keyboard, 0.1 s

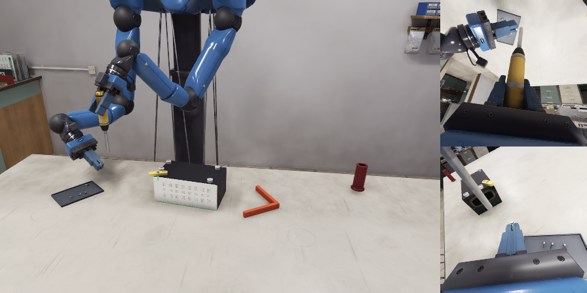R -420 515 1025, 72 52 -46, -59 11 -80, 2. L -395 310 1014, -41 78 -48, 76 -1 -65, 34. Base. Camera 609, 1 39 92, 100 -1 0

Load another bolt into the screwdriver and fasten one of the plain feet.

R> d6 r3 w3 k3 q1 l2 z3 L> a1 f4 w1 x10
